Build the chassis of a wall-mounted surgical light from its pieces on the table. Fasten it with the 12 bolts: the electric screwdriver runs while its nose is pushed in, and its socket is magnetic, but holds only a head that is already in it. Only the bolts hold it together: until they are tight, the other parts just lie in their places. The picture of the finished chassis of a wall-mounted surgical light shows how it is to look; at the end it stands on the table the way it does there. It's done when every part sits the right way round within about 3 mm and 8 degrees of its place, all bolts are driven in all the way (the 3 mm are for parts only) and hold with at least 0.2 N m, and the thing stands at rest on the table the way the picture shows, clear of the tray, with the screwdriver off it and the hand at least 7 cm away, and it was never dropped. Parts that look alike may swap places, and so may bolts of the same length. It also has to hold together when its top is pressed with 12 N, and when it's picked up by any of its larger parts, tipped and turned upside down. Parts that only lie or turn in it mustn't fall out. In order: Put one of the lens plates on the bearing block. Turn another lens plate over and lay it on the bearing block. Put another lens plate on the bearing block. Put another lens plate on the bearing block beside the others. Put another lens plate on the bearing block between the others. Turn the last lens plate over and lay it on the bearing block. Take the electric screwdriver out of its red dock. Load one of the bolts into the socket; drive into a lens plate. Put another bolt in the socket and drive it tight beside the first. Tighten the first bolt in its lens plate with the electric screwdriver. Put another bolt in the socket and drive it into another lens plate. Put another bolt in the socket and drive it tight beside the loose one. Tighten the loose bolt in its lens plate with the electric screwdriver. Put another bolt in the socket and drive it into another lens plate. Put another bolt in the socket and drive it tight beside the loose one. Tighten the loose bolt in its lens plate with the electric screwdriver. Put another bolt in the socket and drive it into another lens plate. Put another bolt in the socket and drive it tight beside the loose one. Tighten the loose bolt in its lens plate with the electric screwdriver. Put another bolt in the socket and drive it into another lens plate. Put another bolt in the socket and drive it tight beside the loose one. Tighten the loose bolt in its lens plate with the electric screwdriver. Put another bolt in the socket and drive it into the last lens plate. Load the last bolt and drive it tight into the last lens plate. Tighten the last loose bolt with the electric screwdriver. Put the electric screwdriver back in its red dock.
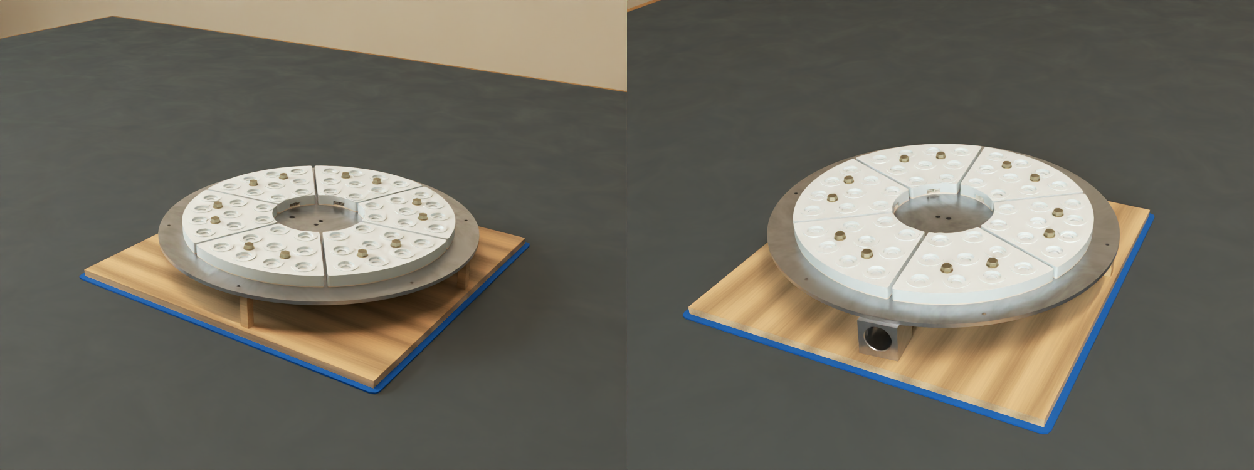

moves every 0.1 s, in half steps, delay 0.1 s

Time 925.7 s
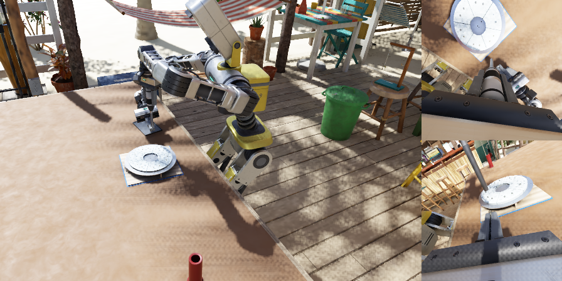C534 R440698570539524411408511462001e453663677 L442658561500600500418500557033e477604498

R510492468478496507500
R510496474488498504500e494512483
R507500481
R506500485
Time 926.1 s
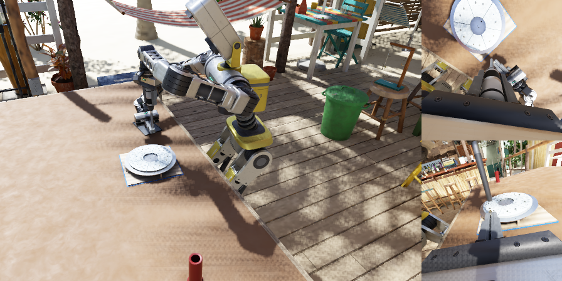C534 R441696564541512410409501459001e452667673 L442658561500600500418500557033e477604498

hold
R501500496
hold
hold
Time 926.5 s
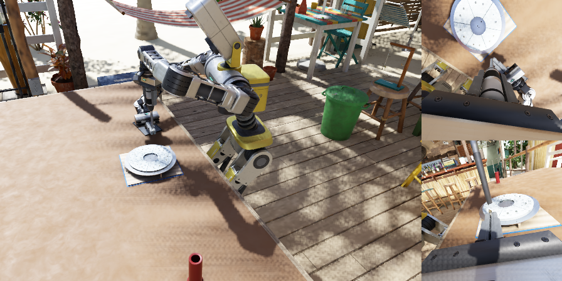C534 R442696562541512410409501459001e451667672 L442658561500600500418500557033e477604498

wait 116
L500500500
L501504503
L500506506
L501508509
